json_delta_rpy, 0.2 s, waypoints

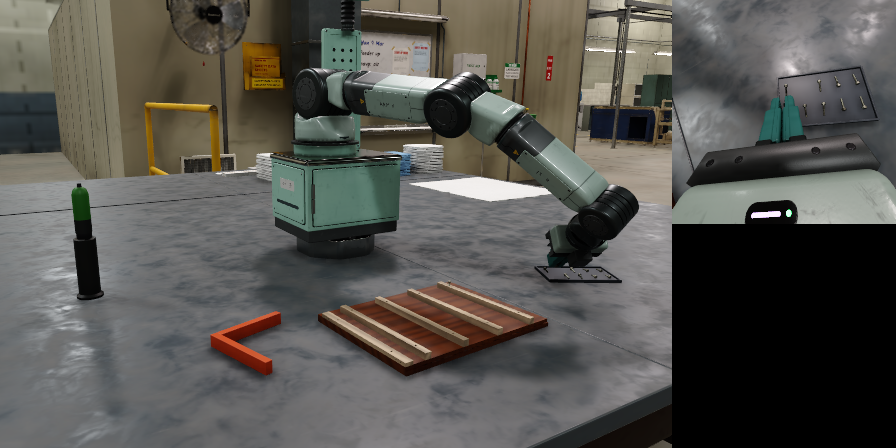R 441 275 46, -70 37 -61, 47 89 0, 6. Camera 1164 -663 371, -85 48 -22, 50 87 0

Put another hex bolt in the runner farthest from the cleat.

{"arm": {"position": {"x": 10.0, "y": -21.1, "z": 19.8}, "rotation": {"roll": -3.0, "pitch": -5.8, "yaw": -5.2}, "grip": 0.00}}
